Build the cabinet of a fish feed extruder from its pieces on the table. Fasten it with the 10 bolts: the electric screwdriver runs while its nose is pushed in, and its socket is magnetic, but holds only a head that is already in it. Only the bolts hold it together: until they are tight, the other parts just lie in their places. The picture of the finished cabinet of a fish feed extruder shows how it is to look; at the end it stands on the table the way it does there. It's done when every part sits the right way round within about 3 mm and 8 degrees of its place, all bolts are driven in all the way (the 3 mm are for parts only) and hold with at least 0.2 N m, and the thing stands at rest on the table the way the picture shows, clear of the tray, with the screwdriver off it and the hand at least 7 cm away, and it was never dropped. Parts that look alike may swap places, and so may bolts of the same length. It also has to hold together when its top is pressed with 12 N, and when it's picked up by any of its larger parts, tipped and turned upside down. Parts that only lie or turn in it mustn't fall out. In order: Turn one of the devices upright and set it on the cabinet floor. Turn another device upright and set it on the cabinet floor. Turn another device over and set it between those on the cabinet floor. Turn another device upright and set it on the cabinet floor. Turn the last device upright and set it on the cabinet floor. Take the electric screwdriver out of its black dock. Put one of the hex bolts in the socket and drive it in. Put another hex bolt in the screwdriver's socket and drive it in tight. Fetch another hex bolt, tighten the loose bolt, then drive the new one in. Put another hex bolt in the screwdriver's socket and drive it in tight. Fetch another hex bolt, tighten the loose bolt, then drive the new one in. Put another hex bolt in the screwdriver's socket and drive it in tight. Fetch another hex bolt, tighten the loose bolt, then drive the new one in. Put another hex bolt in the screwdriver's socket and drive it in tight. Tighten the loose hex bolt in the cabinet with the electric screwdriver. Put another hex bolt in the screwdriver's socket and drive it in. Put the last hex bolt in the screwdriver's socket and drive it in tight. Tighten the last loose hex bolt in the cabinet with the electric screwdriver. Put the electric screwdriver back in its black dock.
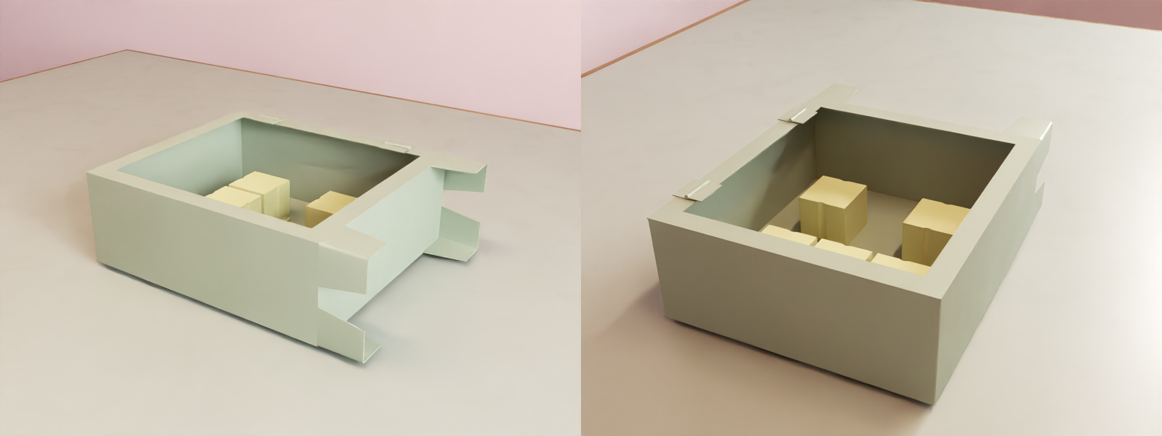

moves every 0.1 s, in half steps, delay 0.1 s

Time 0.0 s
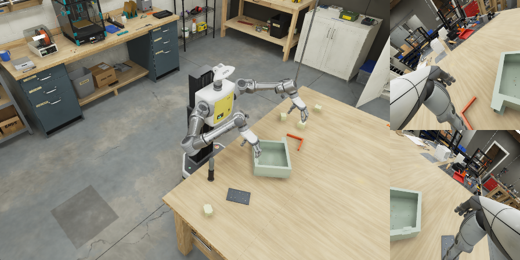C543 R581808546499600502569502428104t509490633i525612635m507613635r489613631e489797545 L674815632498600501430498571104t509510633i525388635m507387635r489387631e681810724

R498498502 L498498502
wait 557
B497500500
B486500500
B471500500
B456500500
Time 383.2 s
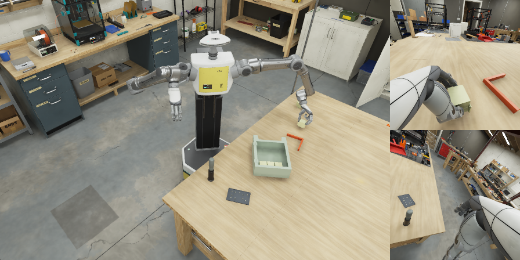C543 R470755572500600502507502400104t509490633i525612635m507613635r489613631e400746630 L715870682460577450419495558041t514478634i526420635m507421635r489454561e683757721

L505486482484462541500t502459485
L507492482484460543500t501459485
L507492484484460543500t501459485
L507492484484460541500t501459485
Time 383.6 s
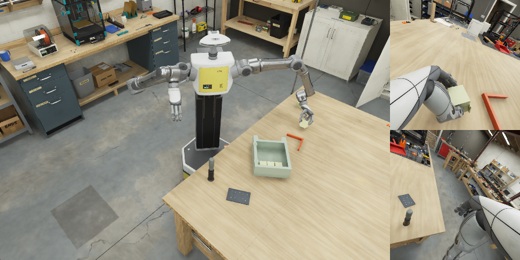C543 R470755572500600502507502400104t509490633i525612635m507613635r489613631e400746630 L717867677456558431410474535041t514478634i527420635m507421635r489454561e683757721

L509490486484462541500t501459485
L511490486484462543500t501459485
L512490489484462543500t501459485
L514492489482462543500t501459485
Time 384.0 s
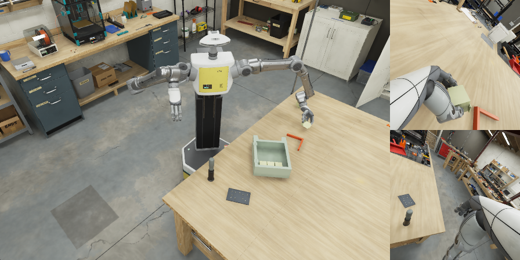C543 R470755572500600502507502400104t509490633i525612635m507613635r489613631e399746630 L720865673463536415415449515041t514478634i527420635m507421635r489454561e683759721

L514492491482462543500t501459485
L516492493482462543500t501459485m500520493
L516492495484462543500t501459485
L516492497484464545500t501459485
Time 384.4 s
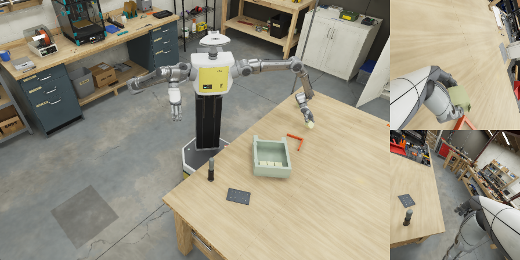C543 R470755572500600502507502400104t509490633i525612635m507613635r489613631e399746630 L725863671480516403433426502041t514478634i527420635m508421635r489454561e683760721

L516494497482464545500t501459485
L514496499482464543500t501459485
L514496501482464543500t501459485
L514496501482464545500t501459485
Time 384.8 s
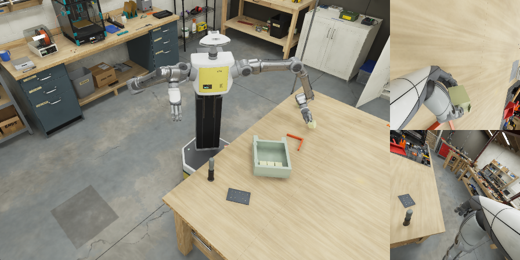C543 R470755572500600502507502400104t509490633i525612635m507613635r489613631e399746630 L730862671503500400460408498041t514478634i527420635m508421635r489454561e683761720

L514498501480464545500t501459485
L514500503480464545500t502459485
L512502504482466545500t502459485
L510502504480466545500t502459485
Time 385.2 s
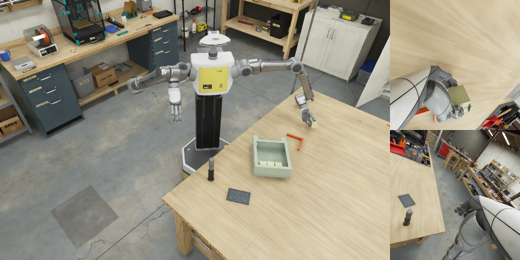C543 R470755572500600502507502400104t509490633i525612635m507613635r489613631e399746630 L735863672530492405492400505041t514478634i527420635m508421635r489454561e683762720

L510502504480466545500t502459485
L510504504480466545500t502459485
L508504504480466545500t502459485
L506506504480466545500t502459485m498520494
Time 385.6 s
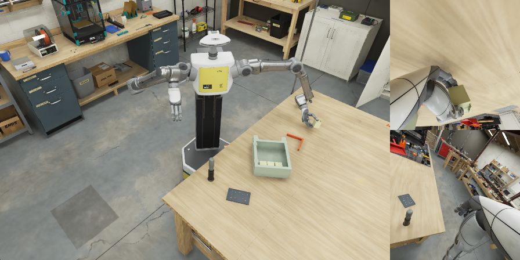C543 R470755572500600502507502400104t509490633i525612635m507613635r489613631e399746630 L738865673555494416521405521041t514478634i527420635m508421635r489454561e683762720

L504506504480468545500t502459485
L502506504478468545500t502459485
L502504504478468545500t502459485
L502506506478468545500t502459485
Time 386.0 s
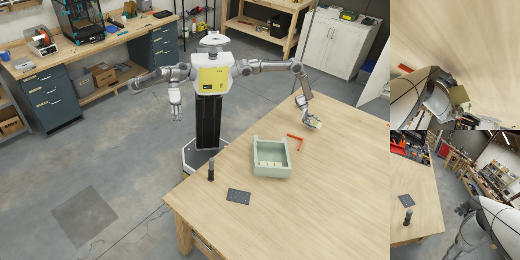C543 R470755572500600502507502400104t509490633i525612635m507613635r489613631e399746630 L740868675573504432543420542041t514478634i527420635m508420635r489454561e683763720

L500504504478468545500t502459485
L498504504478468545500t502459485
L496504502478470545500t502459485e500498492
L494504502478470547500t502459485
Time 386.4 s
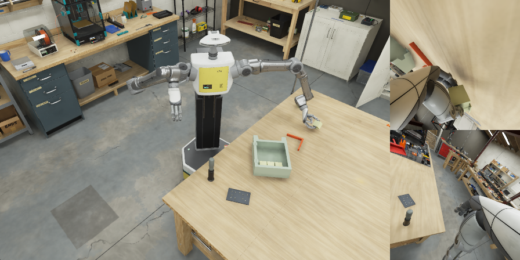C543 R470755572500600502507502400104t509490633i525612635m507613635r489613631e399746630 L740871676583521449553445564041t514478634i527420635m508420635r489454561e683763721

L494504500476470547500t502459485
L494504500476468545500t502459485i496523494
L492504498476470545500t502459485
L490506498476470545500t503459485
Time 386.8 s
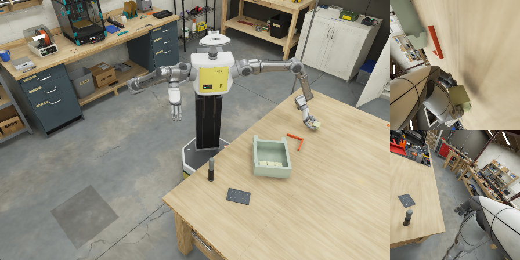C543 R470755572500600502507502400104t509490633i525612635m507613635r489613631e399746630 L738874676583542462550475583041t514478634i526420635m508421635r489454561e683763720

L490510498480476537500t503459485m499520493
L492516498485482527500t503459485
L494520500491490516500t502459485
L496520502t502459485
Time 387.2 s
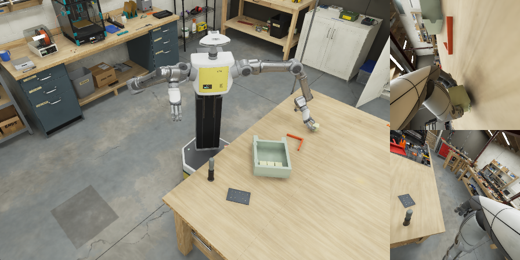C543 R470755572500600502507502400104t509490633i525612635m507613635r489613631e399746630 L736877675576557469540497592041t514478634i526420635m508421635r489454561e683764720

L498514502t502459485
L498508502500500500500t502459485
Lt502459484
Lt502459484
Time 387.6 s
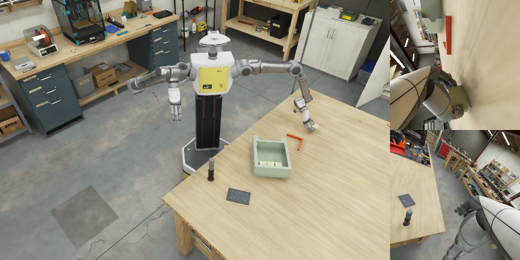C543 R470755572500600502507502400104t509490633i525612635m507613635r489613631e400746630 L735880675575558469539499592041t514478634i526420635m507421635r489454561e683768720

Lt502459484
Lt502459485
Lt502459485
Lt502459485i498522495
Lt502459485
Lt502459485
Lt502459485
Lt502459485
Lt502459485
Lt502459485
Lt502459485
Lt502459485
Lt502459485
Lt502459485
Lt502459485
Lt502459485
Lt502459485
Lt502459485
Lt502459485
Lt502459485
Lt502459485
Lt502459485
Lt502459485
Lt502459485
Lt502459485
Lt502459485
Lt502459485
Lt502459485
Lt502459485
Lt502459485
Lt502459485
Lt502459485
Lt502459485
Lt502459485
Lt502459485
Lt502459485
Lt502459485
Lt502459485
Lt502459485
Lt502459485
Lt502459485
Lt502459485
Lt502459485
Lt502459485
Lt502459485
Lt502459485
Lt502459485
Lt502459485
Lt502459485
Lt502459485
Lt502459485
Lt502459485
Lt502459485
Lt502459485
Lt502459485
Lt502459485
Lt502459485
Lt502459485
Lt502459485
Lt502459485
Lt502459485
Lt502459485
Lt502459485
Lt502459485
Lt502459485
Lt502459485
Lt502459485
Lt501462487i498520495m499518495
Lt500464488i498519495m499517495
Lt500478495i499512498m499510498
Lt500496500i500502500m500502500
Lt500501500i500499500m501500500
Lm500499500
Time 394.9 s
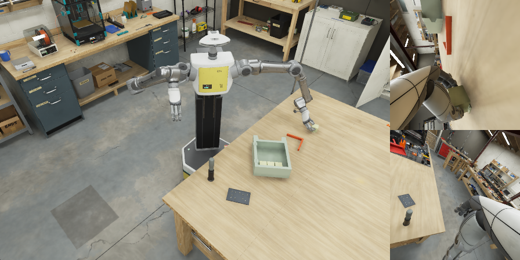C543 R470755572500600502507502400104t509490633i525612635m507613635r489613631e400746630 L735880675575558468539499592044t514480634i526420636m507421635r489454561e683768720

Li500499500
Lt500500499i500499500m500499500
Lt499504500i500495500m500495500r500500501
Lt499508500i499492500m500491500r500502505
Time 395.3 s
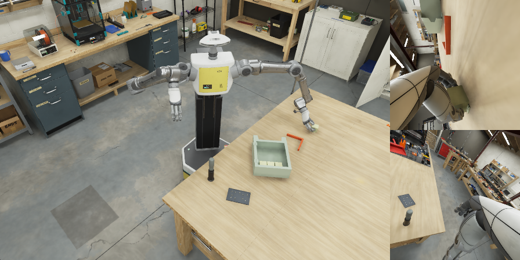C543 R470755572500600502507502400104t509490633i525612635m507613635r489613631e400746630 L735881675575558469539499592047t513481633i526418636m507418636r489454561e683768720

Lt499505501i499494500r500501506
Lt500501500i500499500m500498500r500501506
Lt500501500i500499500m500499500r500501505
Lt500502500r500501504
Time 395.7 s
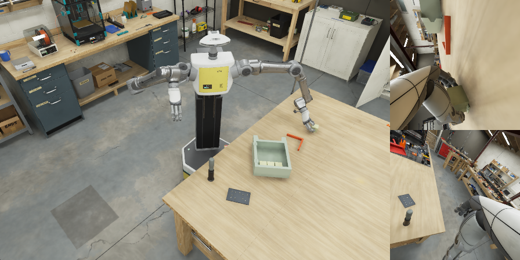C543 R470755572500600502507502400104t509490633i525612635m507613635r489613631e400746630 L735881675575558469539498592059t512487634i526411636m507411636r489456568e683768720

L496492502i500498500m500498500
L490482504t500502500i500498500m500498500
L486470505r500500501
L484454505
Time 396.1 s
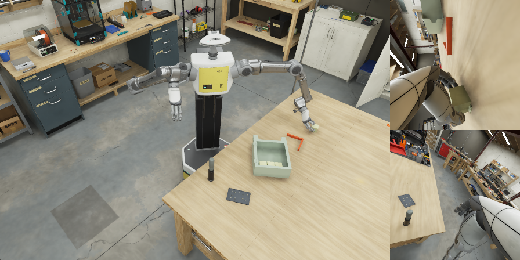C543 R470755572500600502507502400104t509490633i525612635m507613635r489613631e400746630 L734878675575558469539498592064t512489634i526409636m507409636r489456571e683766720

L486442503496496500500
L494434494492492502500
L507434480486486501500
L525438465478478501500
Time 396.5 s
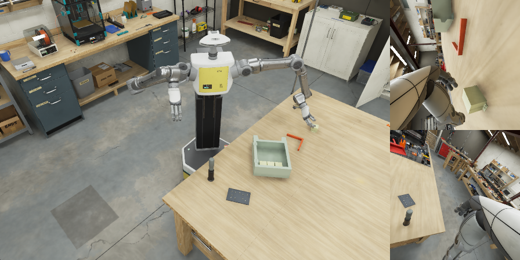C543 R470755572500600502507502400104t509490633i525612635m507613635r489613631e400746630 L733867674576558470535502594064t512489634i526409636m507409635r489456571e683756721

L540446454470470503500
L552450448462462502500
L558454450458458502500
L562454455458456504500
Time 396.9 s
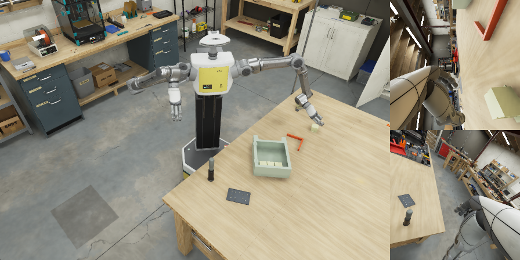C543 R470755572500600502507502400104t509490633i525612635m507613635r489613631e400746630 L742856664581554476513524596064t512489634i526409636m507409635r489456571e682753720

L562452463458456504500
L557450474458454504500
L555450484460454504500
L554452494460454504500
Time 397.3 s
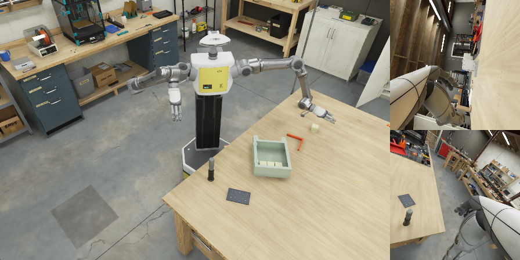C543 R470755572500600502507502400104t509490633i525612635m507613635r489613631e400746630 L755846657584552487481551584064t512489634i526409636m507409635r489456571e683756719

L554456502460454506500e503512486
Re502502498 L550460508460452508500
L543464514462452508500
L537476524464452509500
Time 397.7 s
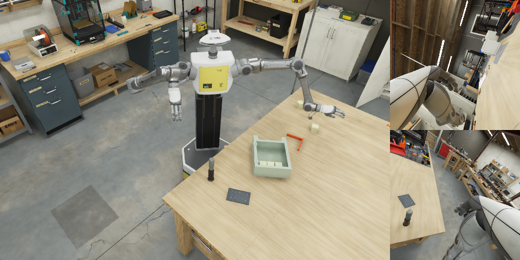C543 R470755572500600502507502400104t509490633i525612635m507613635r489613631e399745630 L767838657583556500454569556064t512489634i526409636m507409635r489456571e683757717

L533474527464452511500
L525486533465452513500
L517492537465452515500
L510498538467450515500
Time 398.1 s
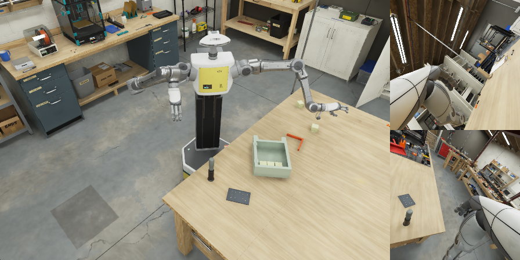C543 R470755572500600502507502400104t509490633i525612635m507613635r489613631e399746630 L774834662575565511434573519065t512489634i526409636m507409635r489456571e683759715

L502506538467450517500
L493514536469450519500
L485520533469450521500e501506484
L475528531471450523500
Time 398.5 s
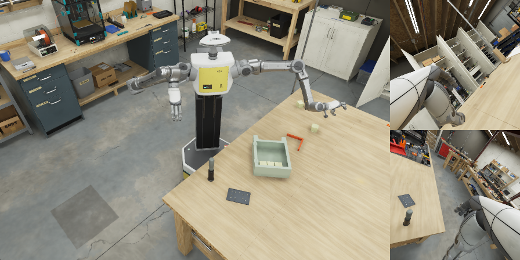C543 R470755572500600502507502400104t509490633i525612635m507613635r489613631e399746630 L774836670561577518426563478065t512489634i526409636m507409635r489456571e683760714

L465532527473452525500
L455536520473452529500
L447536514473452531500
L438538507475454531500
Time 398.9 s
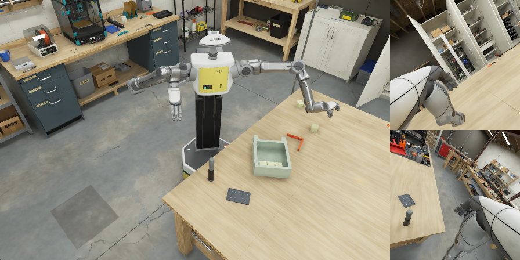C543 R470755572500600502507502400104t509490633i525612635m507613635r489613631e400746630 L767844675539590518430541442065t512489634i526409636m507409635r489456571e683760712

L428538499477456533500
L422538491479456535500
L422536487481460535500
L429530485483466531500
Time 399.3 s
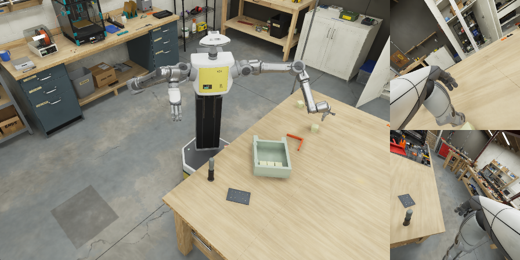C543 R470755572500600502507502400104t509490633i525612635m507613635r489613631e400746630 L752853674513599510445515418065t512489634i526409636m507409635r489456571e683761710

L440522488487474525500
L454514492491482520500
L470508497495490514500
L484502499
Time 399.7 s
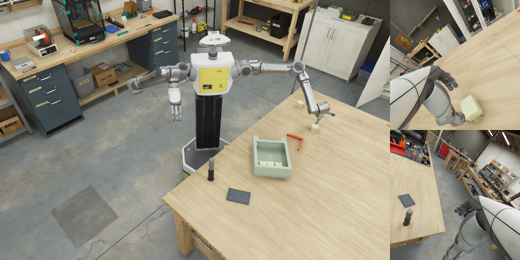C543 R470755572500600502507502400104t509490633i525612635m507613635r489613631e400746630 L741857672496600502459500409065t512489634i526409636m507409635r489456571e683762709

hold
hold
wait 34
L498498502
L498504502
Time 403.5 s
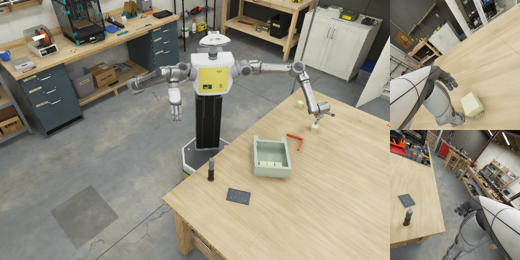C543 R470755572500600502507502400104t509490633i525612635m507613635r489613631e400746630 L740858672494600502459499409065t512489634i526409636m507409635r489456571e683763709

L498512502
L500528502498500500500
L502540502
L504550502
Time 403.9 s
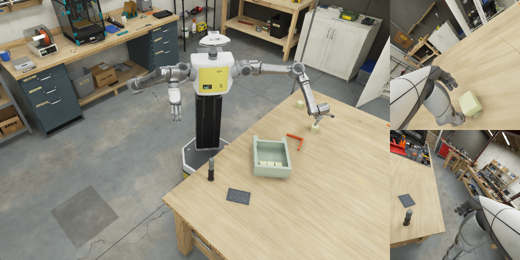C543 R470755572500600502507502400104t509490633i525612635m507613635r489613631e400746630 L740862672493600501459498409065t512489634i526409636m507409635r489456571e683765709

L504552500
L502550500
L500542500e495536482
L498528500
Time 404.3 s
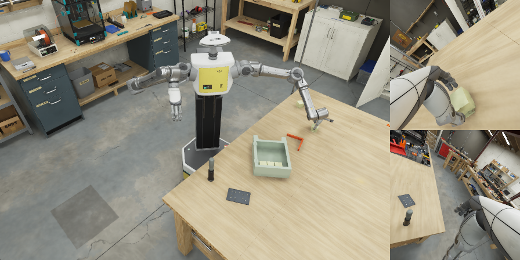C543 R470755572500600502507502400104t509490633i525612635m507613635r489613631e400746630 L741873672493600501459498409065t512489634i526409636m507409635r489456571e682775706

L498514502
hold
hold
hold
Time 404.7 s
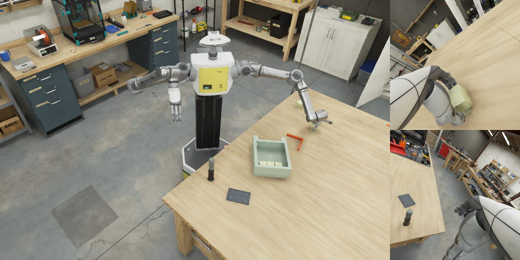C543 R470755572500600502507502400104t509490633i525612635m507613635r489613631e400746630 L741876672494600501459498409065t512489634i526409636m507409635r489456571e682778705

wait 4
Lt501496500i500503500m500504500
Lt501493500i500506500m500507500
Lt502490500i500509500m500510500
Lt502490500i500510500m500510500
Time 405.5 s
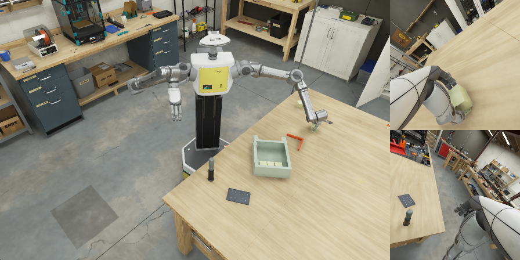C543 R470755572500600502507502400104t509490633i525612635m507613635r489613631e400746630 L741876671494600501459498409055t513484634i526413636m507414636r489456571e682778705

Lt502490500i500511500m500511500
Lt500501500i500501500m500501500
Lt501486497i499507498m499507497r500500498
Lt503469491i498514496m499514494r500500497
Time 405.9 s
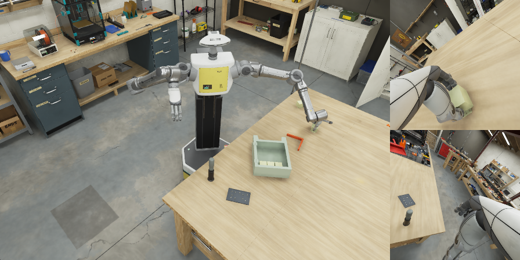C543 R470755572500600502507502400104t509490633i525612635m507613635r489613631e400746630 L741876672494600501459498409045t513481634i526420636m507419636r489456571e682778705

Lt504458485i498520494m499520492r500500497
Lt504460486i498519495r500500497
Lt504459485i498522494m499522492r500500497
Lt504459485r500500497
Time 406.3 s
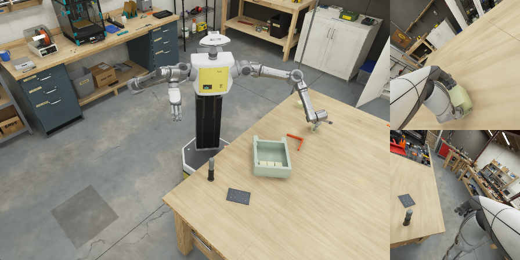C543 R470755572500600502507502400104t509490633i525612635m507613635r489613631e400746630 L741876671494600501459498409041t514478634i526421635m507420635r489456567e682778705

Lt504459485r500500497
Lt504459485r500499497
Lt504459485r500499497
Lt504459485
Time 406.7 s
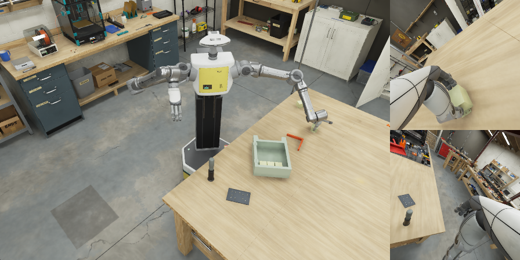C543 R470755572500600502507502400104t509490633i525612635m507613635r489613631e400746630 L741876671494600501459498409041t514478634i526421635m507420635r489456563e682778705

Lt504459485r500499498
Lt504459485
Lt504459485r500499499
Lt504459485r500499499
Lt504459485
Lt504459485i497521495
Lt504459485
Lt504459485
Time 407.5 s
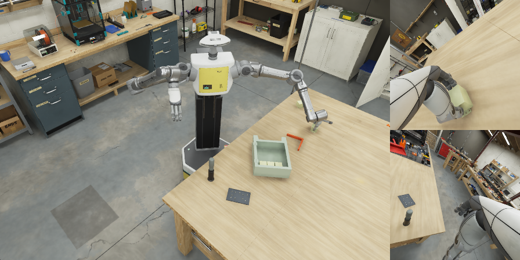C543 R470755572500600502507502400104t509490633i525612635m507613635r489613631e400746630 L741876671494600501459498409041t514478634i526421635m507420635r489454560e682778705

Lt504459485m499521493
Lt504459485
Lt504459485
Lt504459485
Lt504459485
Lt504459485
Lt503459485
Lt503459485
Lt503459485
Lt503459485
Lt503459485
Lt503459485
Lt503459485
Lt503459485
Lt503459485
Lt503459485
Lt503459485
Lt503459485
Lt503459485
Lt503459485
Lt503459485
Lt502459485
Lt502459485
Lt502459485
L498496500t502459485
L496488498500502500500t502459485
L494478494500506500500t502459485
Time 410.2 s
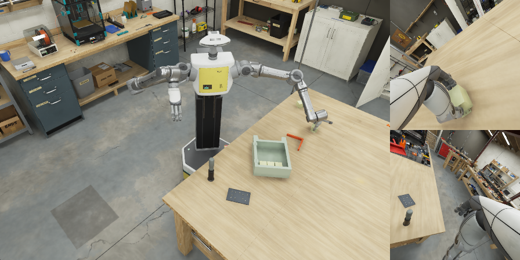C543 R470755572500600502507502400104t509490633i525612635m507613635r489613631e400746630 L741876671494600501459498409041t514478634i525421635m507420635r489454560e682778705

L491466480498516504500t502459485
L483460463496526508500t502459485
L474458443494538512500t502459485
L467458427491546514500t502459485
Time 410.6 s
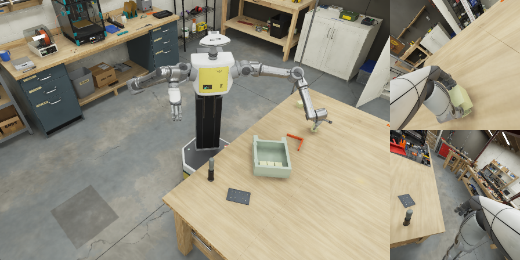C543 R470755572500600502507502400104t509490633i525612635m507613635r489613631e400746630 L738870665490600500447495415041t514478634i525421635m507420635r489454560e683773706

L459462416491554514500t502459485
L454466414491558514500t502459485
L447470416491560514500t502459485
L443468418491560514500t502459485
